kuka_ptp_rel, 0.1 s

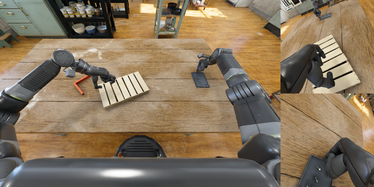R joints 68 36 -48 33 57 -57 -1, 659 -465 774, -14 2 -99, 98 -15 -14, 0, tips 21 44 81, 17 49 125, 6 43 74, -10 40 66, -22 39 59. L joints 56 57 -49 106 100 -72 -22, 423 192 889, -21 -12 -97, -43 90 -2, 29, tips 17 -16 107, 16 -78 108, 6 -44 74, -10 -40 66, -21 -39 60. Torso joints 247. Base. Head 0 53. Camera 106 0 1321, 53 0 -85, 0 -100 0

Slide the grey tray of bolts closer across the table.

R: PTP_REL {A1 -1.18, A2 1.27, A3 0.10, A4 2.80, A5 -0.12, A6 -0.45, A7 1.39}
L: PTP_REL {A1 0.00, A2 0.03, A3 0.01, A4 0.06, A5 -0.01, A6 0.01, A7 0.04}
L: GRIP(29.2)
SET_base({forward 0.2, left 0.0, turn_left 0.05})
